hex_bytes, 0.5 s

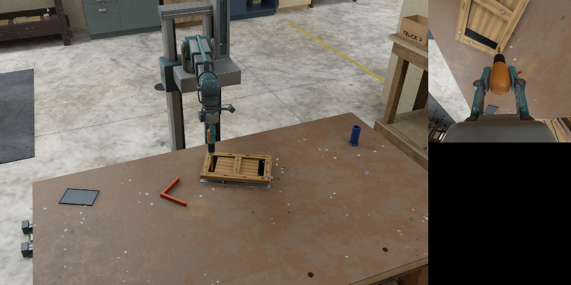R -32 971 1460, -1 100 -1, 34 -1 -94, 34. Base. Camera 1209, -1 56 83, 100 2 0

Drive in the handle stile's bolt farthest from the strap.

7887FB809800800800FFF800800800
